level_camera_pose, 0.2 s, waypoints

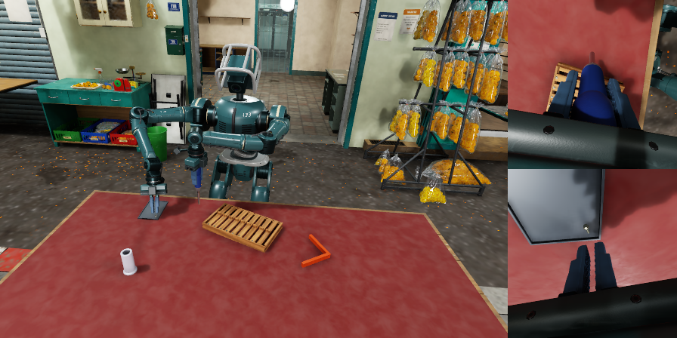R -428 822 1127, 6 91 -42, 99 0 13, 8. L -229 668 1152, -1 100 1, 37 0 93, 35. Base. Camera 1625, 1 47 88, 100 -3 0
R393705532506591458599500513008 L443667538499600501537500593035 B500500500

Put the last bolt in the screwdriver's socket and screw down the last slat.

R393708532505591458599500513009 L443667538499600501537500593000
